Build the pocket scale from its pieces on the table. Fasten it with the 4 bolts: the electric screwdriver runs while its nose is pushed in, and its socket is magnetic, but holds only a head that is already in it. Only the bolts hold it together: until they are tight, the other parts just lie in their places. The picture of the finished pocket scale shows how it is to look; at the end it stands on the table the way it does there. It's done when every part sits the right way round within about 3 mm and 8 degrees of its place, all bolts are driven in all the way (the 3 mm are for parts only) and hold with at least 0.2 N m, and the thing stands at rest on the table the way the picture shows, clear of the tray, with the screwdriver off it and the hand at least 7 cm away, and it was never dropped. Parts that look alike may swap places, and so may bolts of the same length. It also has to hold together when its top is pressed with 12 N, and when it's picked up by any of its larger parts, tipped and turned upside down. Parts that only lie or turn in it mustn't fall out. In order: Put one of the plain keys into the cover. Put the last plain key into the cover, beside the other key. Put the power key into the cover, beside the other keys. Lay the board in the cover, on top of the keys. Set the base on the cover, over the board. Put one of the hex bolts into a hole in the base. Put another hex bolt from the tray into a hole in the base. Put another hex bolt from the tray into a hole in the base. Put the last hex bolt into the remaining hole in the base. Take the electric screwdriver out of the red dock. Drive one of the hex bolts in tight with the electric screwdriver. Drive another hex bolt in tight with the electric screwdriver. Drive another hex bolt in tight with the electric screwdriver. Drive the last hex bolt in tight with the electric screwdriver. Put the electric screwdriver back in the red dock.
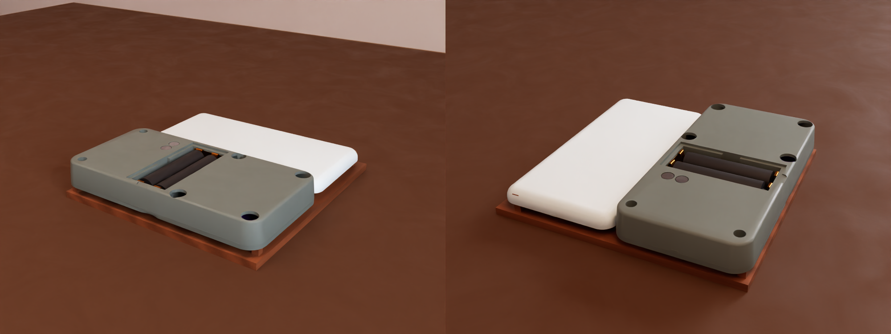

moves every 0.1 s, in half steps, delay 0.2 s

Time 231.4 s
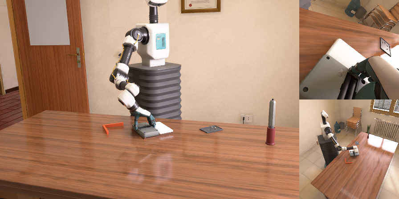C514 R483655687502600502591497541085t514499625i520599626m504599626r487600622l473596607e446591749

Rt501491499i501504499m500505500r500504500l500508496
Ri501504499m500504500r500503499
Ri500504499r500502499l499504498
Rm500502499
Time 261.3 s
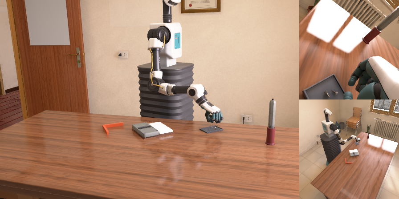C514 R587653684507600494582491444004t517533606i518561608m506543574r491540566l479539560e506607756

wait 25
R500498502
R505510505500494500500
R509524509500488500500
R511528510500486500500
R509526507500488500500
R505522505500492500500
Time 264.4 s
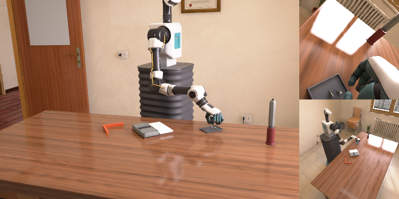C514 R588657685507600495585491448004t517533606i518561608m506543574r491540566l479539560e507607756

R501516504
R499512504
R500512502
R500506502
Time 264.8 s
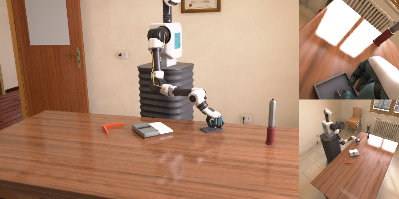C514 R589662686508600495588491452004t517533606i518561608m506543574r491540566l479539560e509607756

hold
hold
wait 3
R500500502
R500500500
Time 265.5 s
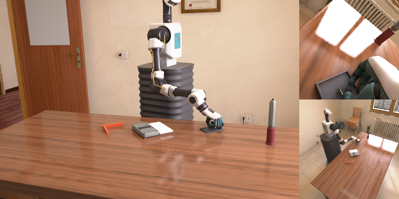C514 R589663686508600495587491452004t517533606i518561608m506543574r491540566l479539560e509608756

R500500500
R500500500
R500502500
R500496502t500500501
